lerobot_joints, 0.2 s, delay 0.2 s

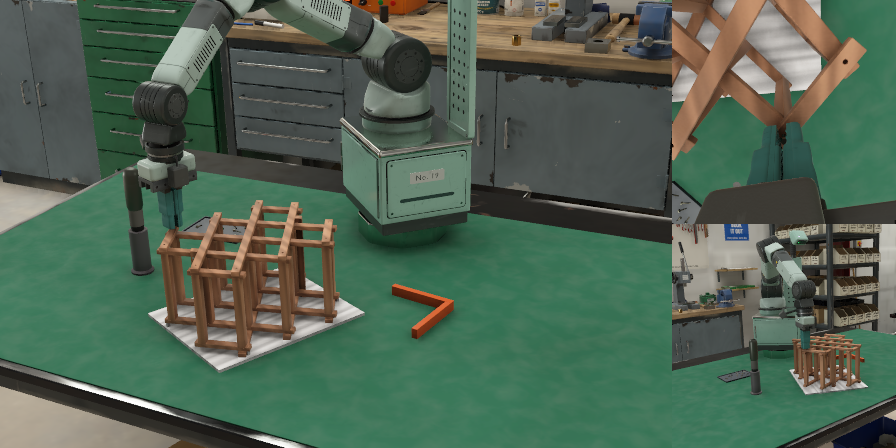R joints -7 52 26 80 -26 53 -74, 531 192 188, 1 0 -100, 91 41 1, 6. Camera 739 1894 896, -27 -88 -40, -95 31 -3
{"j1.pos": -7.0, "j2.pos": 52.2, "j3.pos": 26.3, "j4.pos": 80.5, "j5.pos": -25.9, "j6.pos": 53.3, "j7.pos": -74.2, "grip.pos": 6}

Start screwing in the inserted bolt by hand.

{"j1.pos": -13.3, "j2.pos": 50.6, "j3.pos": 15.6, "j4.pos": 80.4, "j5.pos": -15.6, "j6.pos": 51.1, "j7.pos": -35.7, "grip.pos": 0}
